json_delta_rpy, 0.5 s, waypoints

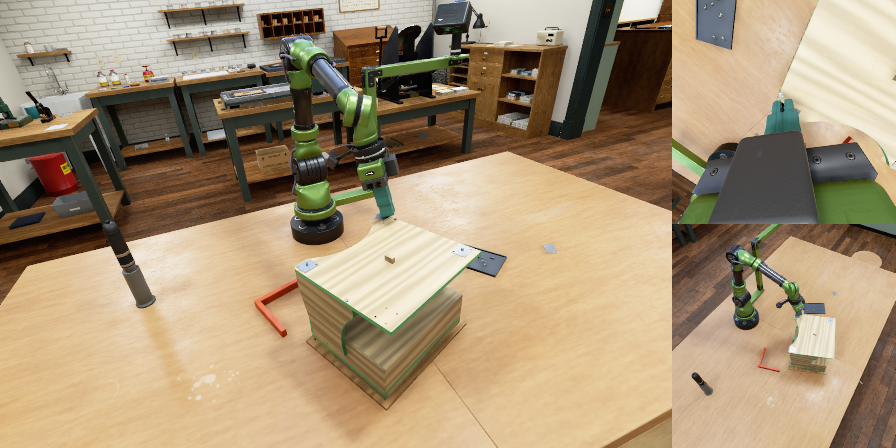R 351 72 985, 13 21 -97, 84 -54 -1, 3. Camera 957 -238 1350, -83 26 -50, 35 93 -9

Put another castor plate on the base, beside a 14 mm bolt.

{"arm": {"position": {"x": -0.4, "y": 0.3, "z": -6.9}, "rotation": {"roll": -0.1, "pitch": -0.1, "yaw": 0.5}, "grip": 0.00}}
